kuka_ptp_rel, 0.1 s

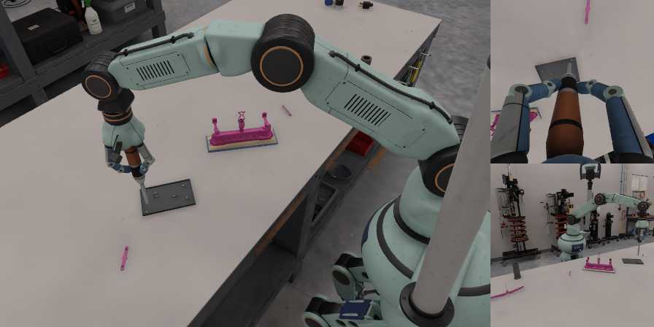R joints -27 48 53 -4 70 17, 573 299 185, 0 2 -100, 98 19 1, 22, tips 0 -27 145, 13 7 143, -14 7 143. Torso joints 253. Base. Camera -12 622 836, 42 -55 -73, -80 -60 -1

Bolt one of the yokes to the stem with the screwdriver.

PTP_REL {A1 -0.03, A2 0.14, A3 -0.29, A4 -0.06, A5 0.09, A6 3.81}
GRIP(6.6)
